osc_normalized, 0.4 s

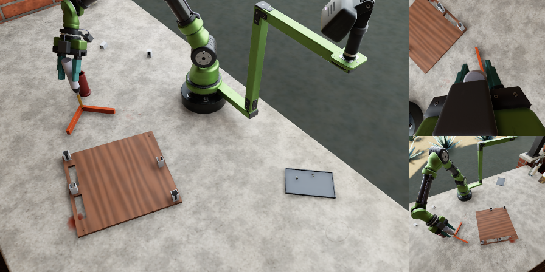R 404 -206 174, 45 36 -82, 62 -79 0, 39. Camera 659 857 970, -41 -54 -74, -79 61 0

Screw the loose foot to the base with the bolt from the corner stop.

[-0.004, 0.010, 0.000, 0.005, 0.001, 0.218, 1.00]
